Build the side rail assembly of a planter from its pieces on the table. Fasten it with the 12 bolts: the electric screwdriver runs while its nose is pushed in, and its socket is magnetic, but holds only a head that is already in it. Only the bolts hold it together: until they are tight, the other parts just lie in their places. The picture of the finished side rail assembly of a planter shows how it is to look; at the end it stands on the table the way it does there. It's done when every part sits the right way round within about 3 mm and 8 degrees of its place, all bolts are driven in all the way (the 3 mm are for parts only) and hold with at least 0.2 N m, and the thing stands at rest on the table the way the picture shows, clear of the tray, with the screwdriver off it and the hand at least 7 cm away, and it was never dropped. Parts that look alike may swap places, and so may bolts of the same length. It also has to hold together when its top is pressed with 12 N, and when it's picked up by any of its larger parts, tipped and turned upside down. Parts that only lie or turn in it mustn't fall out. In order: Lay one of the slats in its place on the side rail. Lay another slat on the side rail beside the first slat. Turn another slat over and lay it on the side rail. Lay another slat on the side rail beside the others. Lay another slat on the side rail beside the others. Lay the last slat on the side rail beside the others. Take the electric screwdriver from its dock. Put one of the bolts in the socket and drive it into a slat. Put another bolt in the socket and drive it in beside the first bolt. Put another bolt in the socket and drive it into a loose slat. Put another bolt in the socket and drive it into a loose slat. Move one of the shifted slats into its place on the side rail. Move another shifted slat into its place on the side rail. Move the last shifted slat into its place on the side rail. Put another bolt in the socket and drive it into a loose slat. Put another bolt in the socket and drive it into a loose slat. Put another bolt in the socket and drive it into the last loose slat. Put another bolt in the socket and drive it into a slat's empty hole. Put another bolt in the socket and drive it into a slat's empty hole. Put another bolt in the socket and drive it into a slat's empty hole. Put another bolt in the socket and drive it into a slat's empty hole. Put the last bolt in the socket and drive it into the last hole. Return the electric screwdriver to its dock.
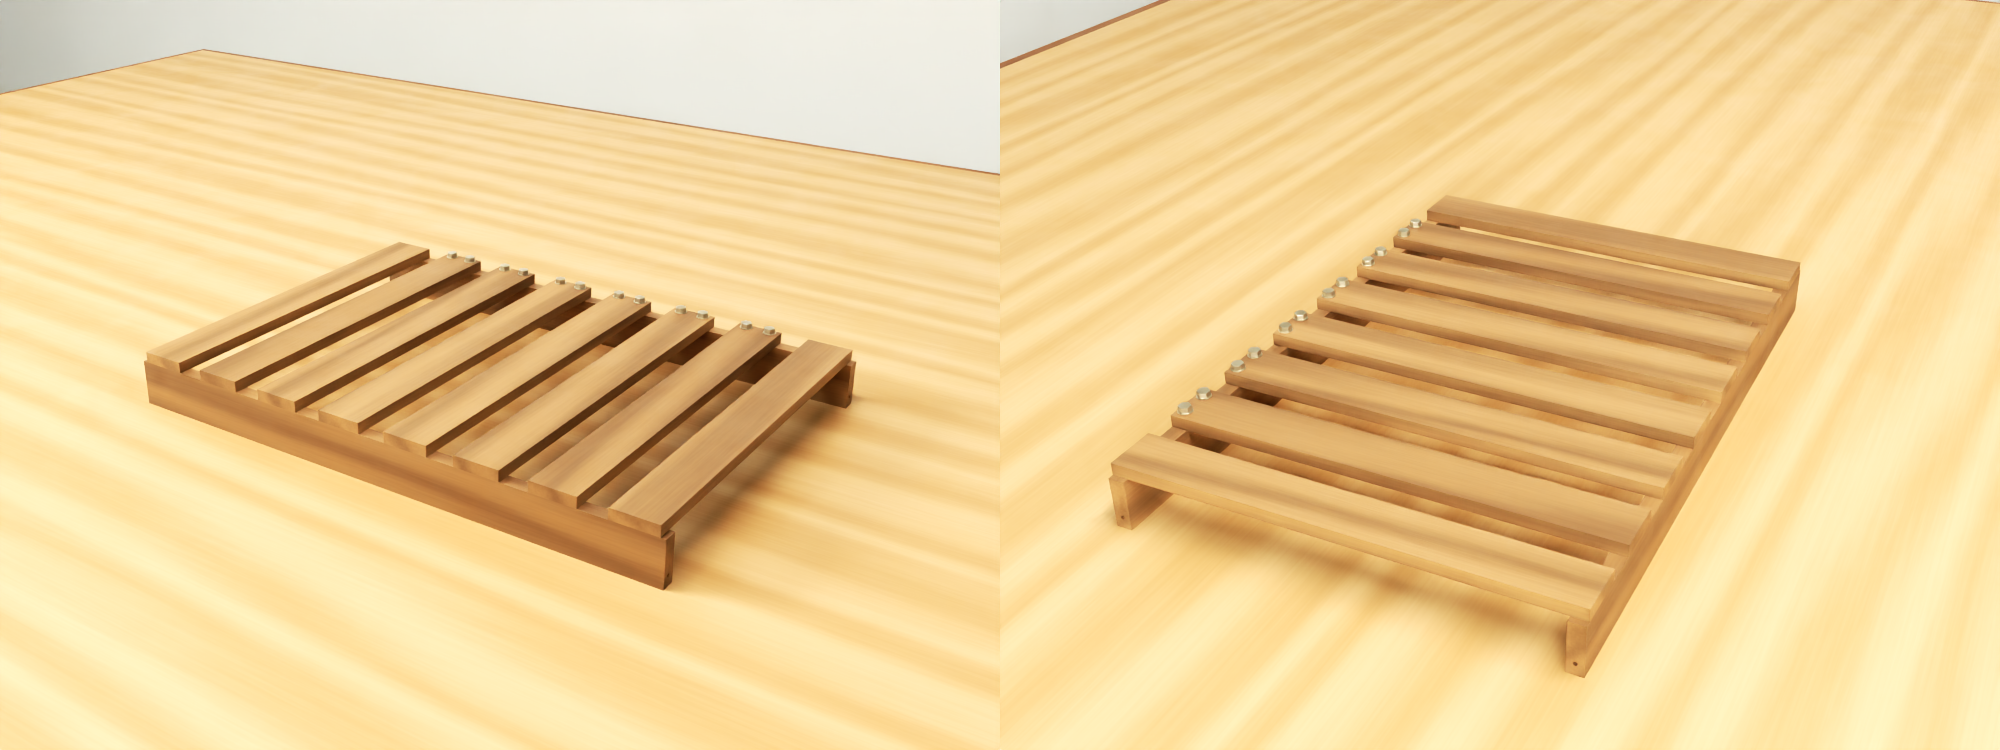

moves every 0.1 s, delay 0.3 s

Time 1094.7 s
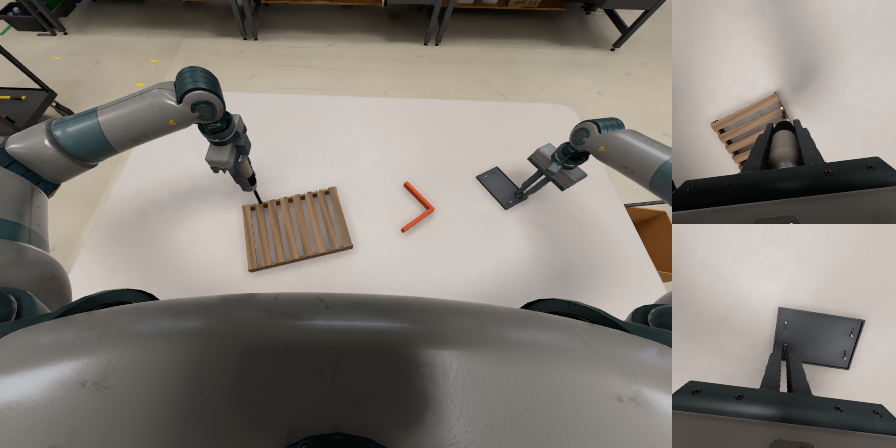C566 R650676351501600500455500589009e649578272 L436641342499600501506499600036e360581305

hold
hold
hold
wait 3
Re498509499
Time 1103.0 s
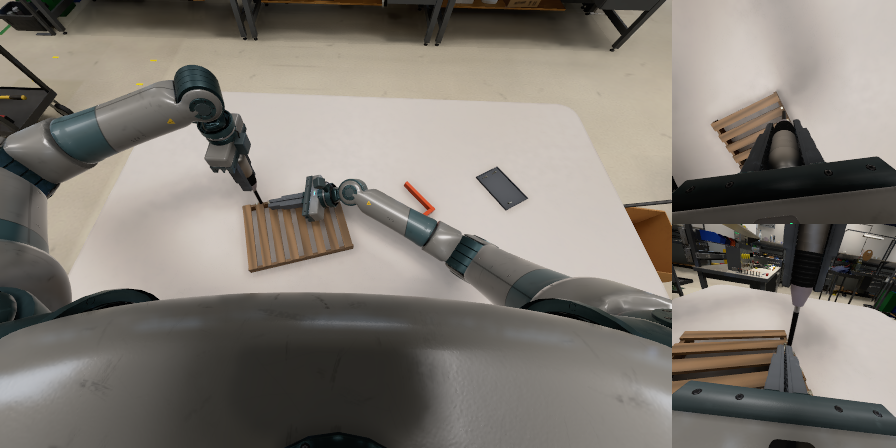C566 R445667338407536506506500600002e576637285 L437640342500600501506499600036e361581305

R501498499 L501445500e499468513
R502495501 L503441502e500460516
R503489506500500502500 L507446514e506458521
R504482515500500505500 L513457528e515461526
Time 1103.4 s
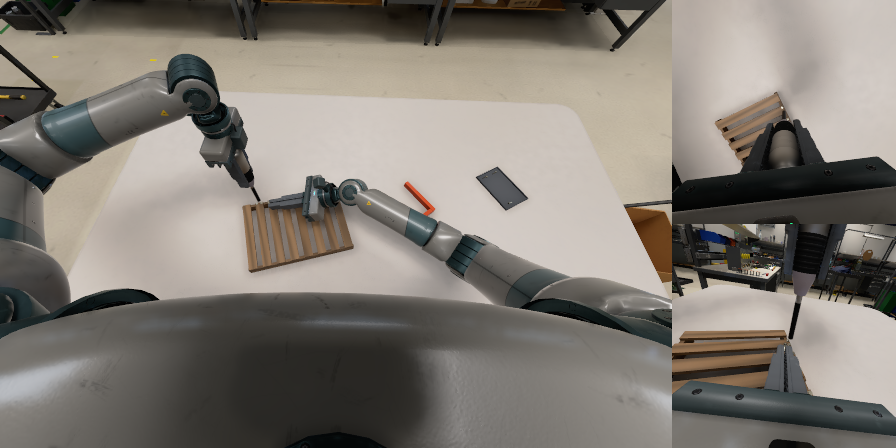C566 R445667338407536506506500600002e576637285 L436635342499600501506499600036e361578306

R506478528500500511500 L520473543499500500500
R507476541501500515500 L523486552
R507477551501500517500 L523497552
R505477554501501517500 L520501545
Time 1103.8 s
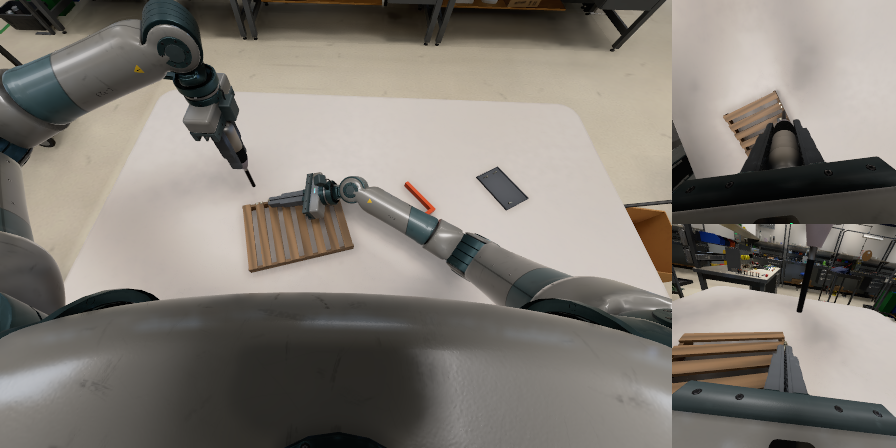C566 R445665340406535506506500600002e577637286 L438618345499600501506499600036e362566311

R501478548501501516500 L513503529
R499481537501501514500 L507503514
R498487523501501510500
R498492512
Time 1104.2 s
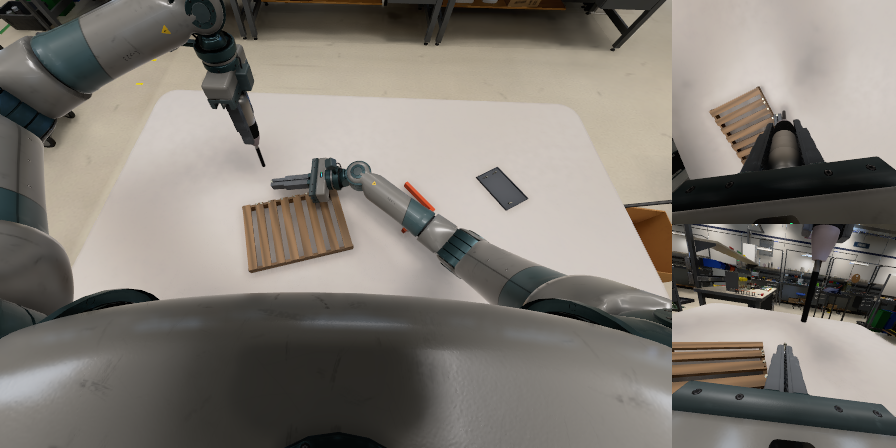C566 R447658354402519505505500600002e570637288 L444616361499600499506501600036e372563320

hold
hold
L502498499
hold
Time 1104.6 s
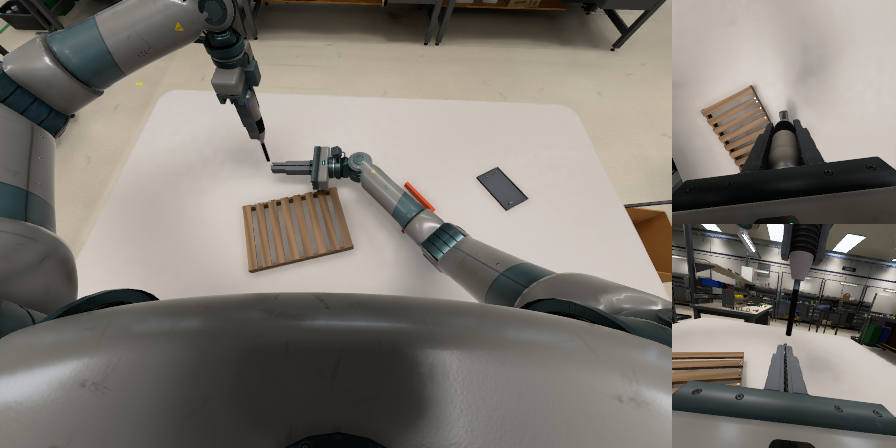C566 R446654364400507506506500600002e562636291 L446617365499600500506500600036e374564322

hold
hold
hold
hold
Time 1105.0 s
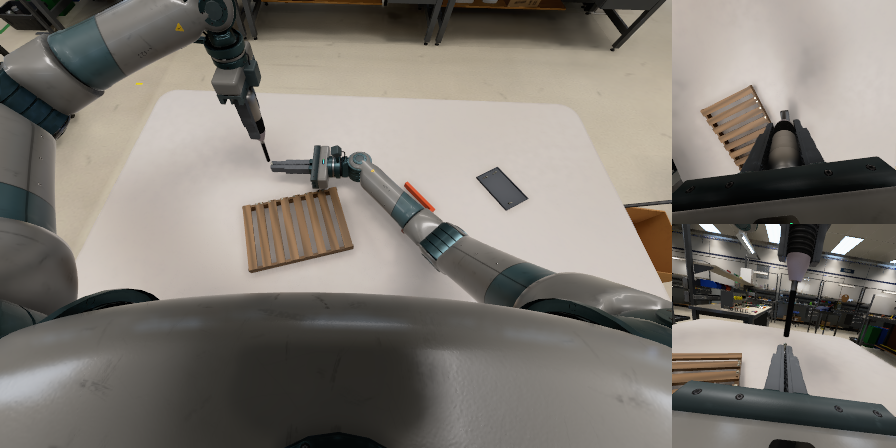C566 R446653364400506506506500600002e561636291 L446617365499600500506500600036e375564322

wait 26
L502499499
L504501499
L506504499
L505504498
L503504498
L502504498
L501504499
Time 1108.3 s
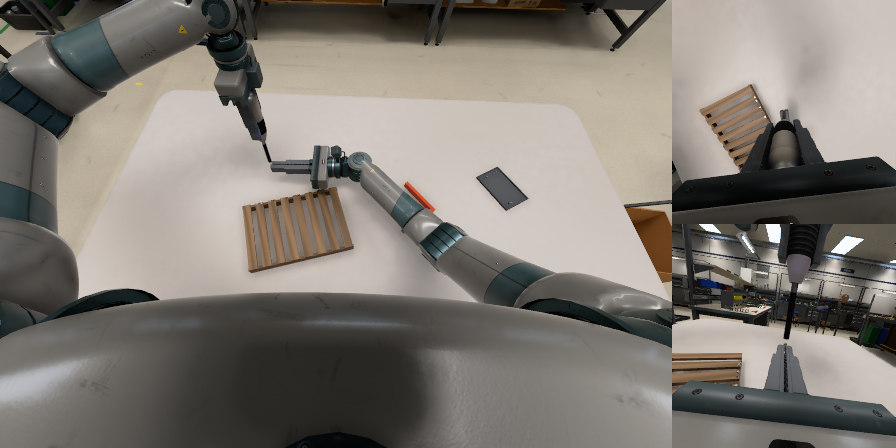C566 R446653364400506506506500600002e561636291 L447619365499600500506500600036e375564323

L501505499
L501505499
L501507499
L501507499
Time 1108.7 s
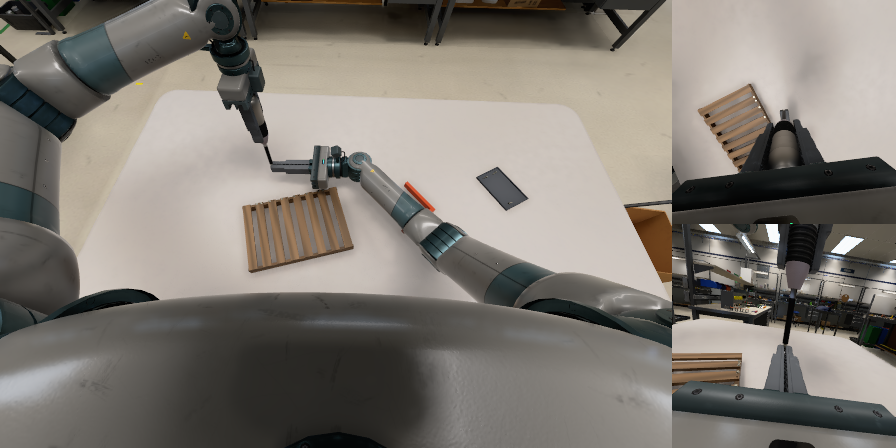C566 R446654364400507506506500600002e561636291 L448620365499600500506500600036e375565322

R501495499501500501507
hold
hold
R501496499500499502500
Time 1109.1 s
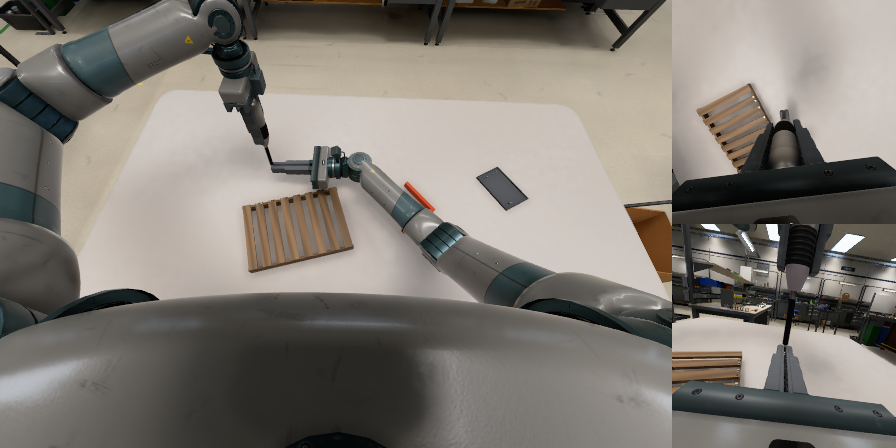C566 R446654364400508506506500600003e561636291 L448622365500600500506500600036e375566322

R500496498 L501500498
L501499498
L501497498
L501496499
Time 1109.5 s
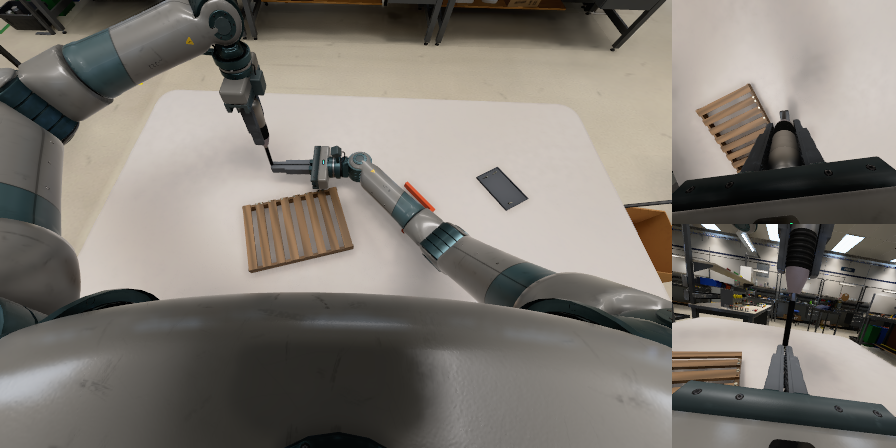C566 R446654364400507506506500600003e561636291 L448622365499600500506500600036e375566322

hold
hold
hold
hold
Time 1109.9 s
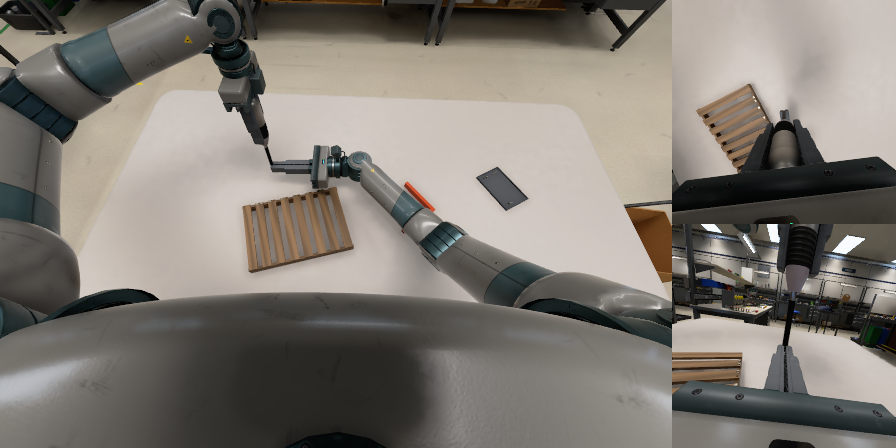C566 R446654364400507506506500600002e561636291 L447621365499600500506500600036e375566322

hold
hold
Le502507500
hold
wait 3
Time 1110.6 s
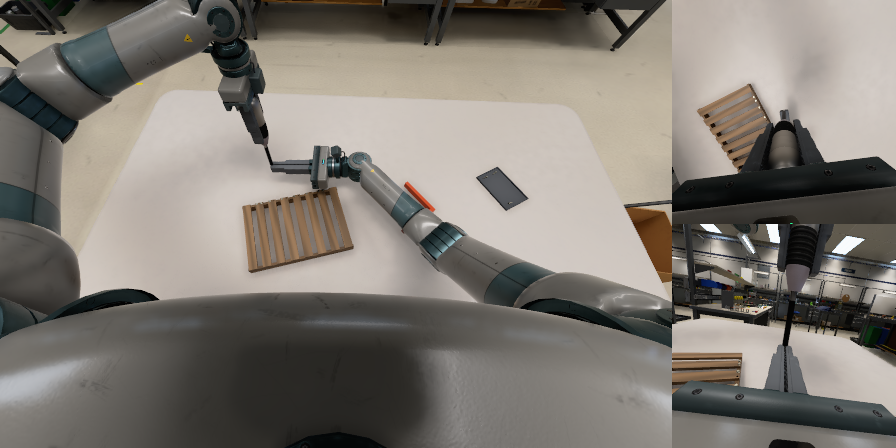C566 R446654364400506506506500600002e561636291 L447621365499600500506500600036e375566322

hold
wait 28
R501498499500500501515
R501498499500500501513
hold
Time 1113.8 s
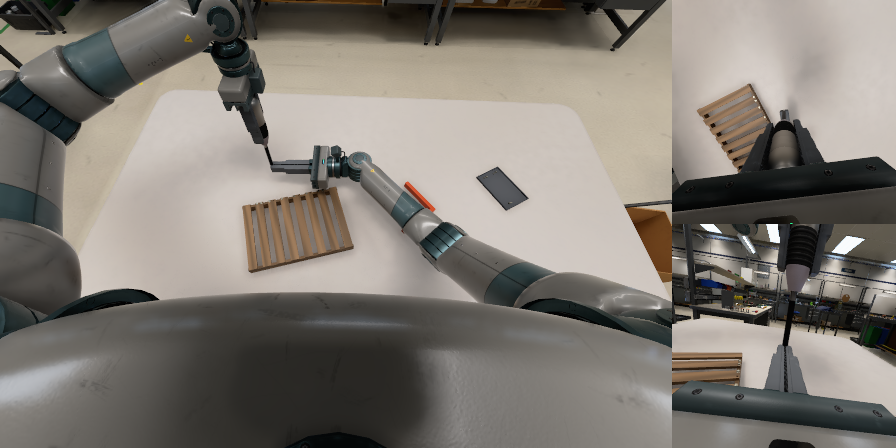C566 R446653364400507506506500600002e561636291 L447621365499600500506500600036e376567322

hold
hold
hold
R502499499
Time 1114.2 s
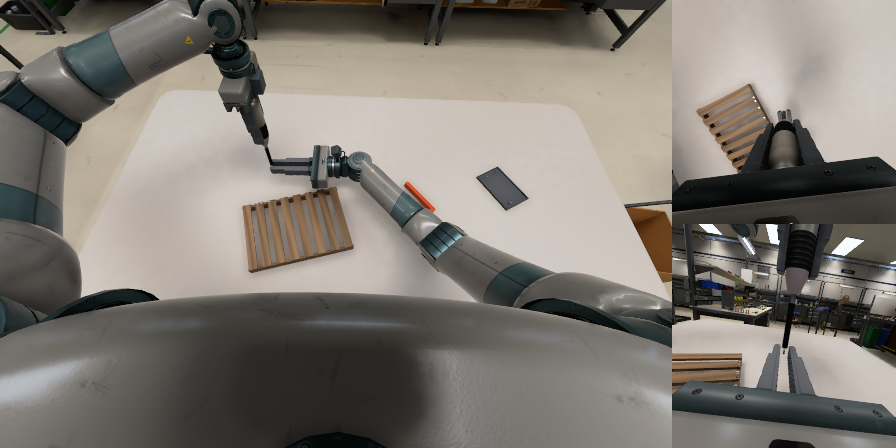C566 R446653364400506506506500600015e561636291 L447622365499600500506500600036e376567322

R506498499
R512497499
R523496498
R534495497501500499500 L502498498
R546496496501500496500 L502498492
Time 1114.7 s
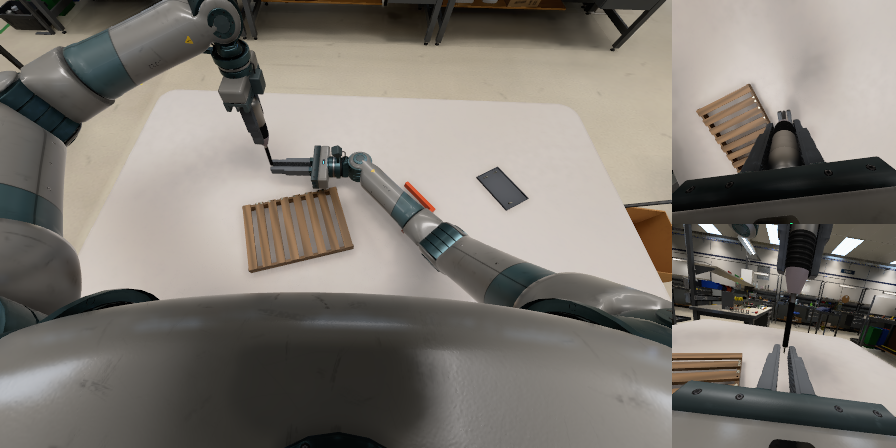C566 R447653364400506506506500600015e562636291 L447622365499600500506500600036e376567322

R555496495502500492500 L502499485
R562499495503499488500 L500499471
R567501494504499485497 L497499460
R569503493505498484500 L495503452
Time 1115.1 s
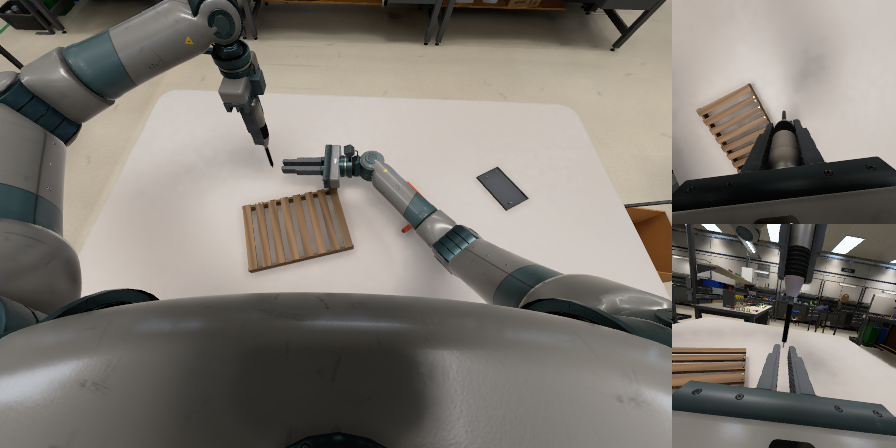C566 R459652364401509506506499600015e573636289 L448622363499600500506500600036e375568322

R571505492505498483500 L494509451
R571507490505498483500 L496516461
R572507490504498483500 L498521474
R571507490504498483500 L499523487
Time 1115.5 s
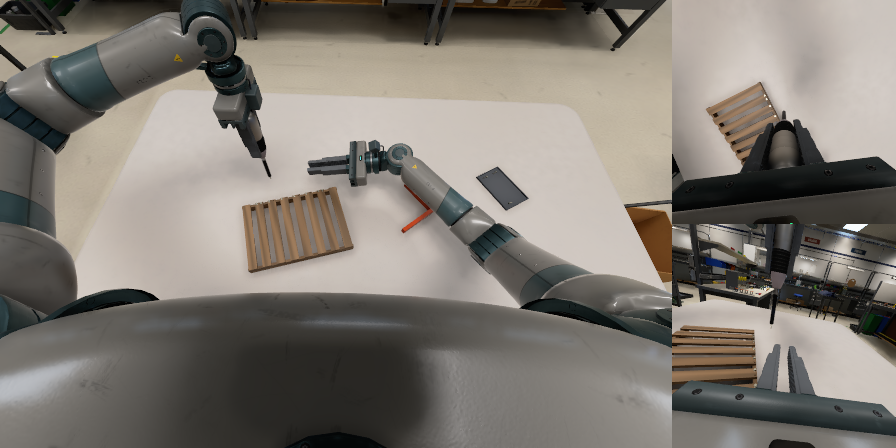C566 R477653362403523506505494600015e588631288 L446622353499600501506499600036e371569318

R571506490504497483500 L500524493
R570507490504497483500 L500520497
R570506492504497483500 L500514498
R570506493503497483500 L500507499
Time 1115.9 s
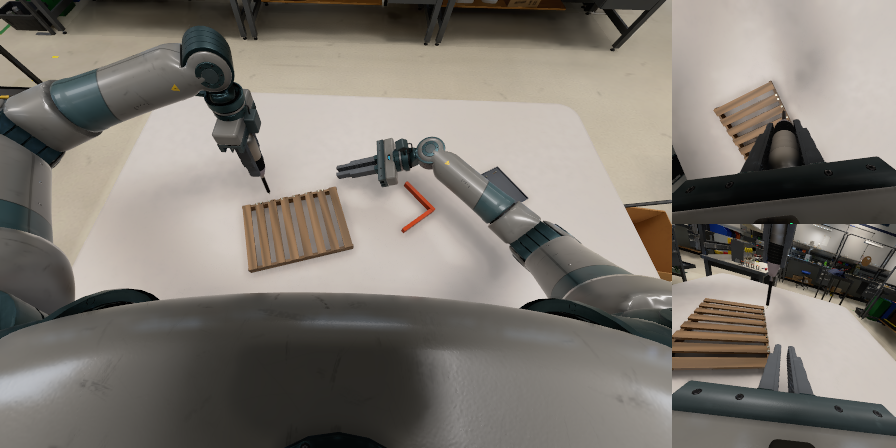C566 R503656359410543506501488599012e611621285 L445630345499600500506500600036e367573314

R570505495503496483503
R571505494503496483500
R573505494503496482497
R573506493503496482500
